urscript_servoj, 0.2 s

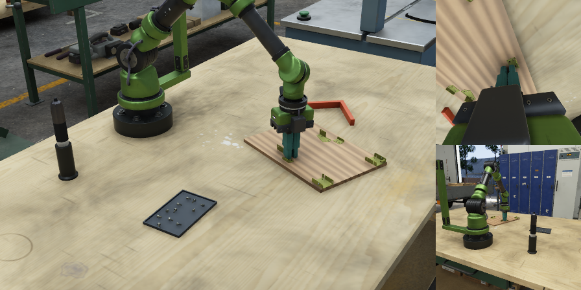R joints -11 38 -4 97 -10 52 27, 449 62 783, 0 0 -100, -58 -81 0, 6. Camera 1064 -1059 1503, -53 70 -48, 80 59 -2
servoj([-0.1851, 0.6718, -0.0653, 1.6887, -0.1799, 0.9105, 0.4699])
rq_move(239)

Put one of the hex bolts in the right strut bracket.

servoj([-0.1937, 0.6735, -0.0713, 1.6858, -0.1878, 0.9152, 0.4773])
rq_move(198)
